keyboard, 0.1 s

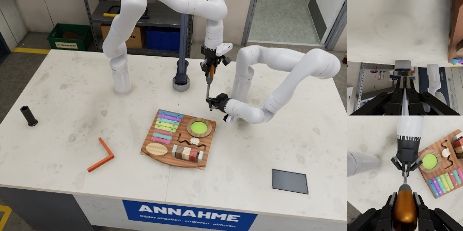R 174 836 1007, 3 100 -1, -72 1 -69, 34. L 189 1015 991, -57 42 71, -78 0 -63, 4. Camera 1103, 0 75 66, 100 0 0

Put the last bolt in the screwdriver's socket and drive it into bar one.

R> x34 L> z14
